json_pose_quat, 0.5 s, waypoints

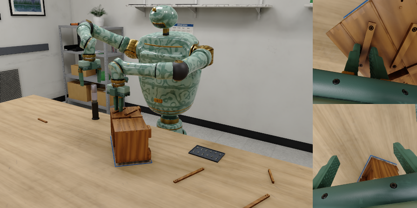R 456 -249 273, 0 0 -100, -99 17 0, 100. L 499 -21 178, 0 -1 -100, 1 100 0, 18. Base. Camera 1472 801 626, -81 -50 -32, -53 85 2
{"right": {"position": [0.456, -0.249, 0.273], "rotation": [0.001, 0.645, -0.765, -0.001], "gripper": 0.100}, "left": {"position": [0.499, -0.021, 0.178], "rotation": [0.002, 0.007, 1.000, -0.003], "gripper": 0.018}, "base": [0.000, 0.000, 0.000]}

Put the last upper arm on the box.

{"left": {"position": [0.503, -0.021, 0.203], "rotation": [0.001, 0.007, 1.000, -0.002], "gripper": 0.041}}
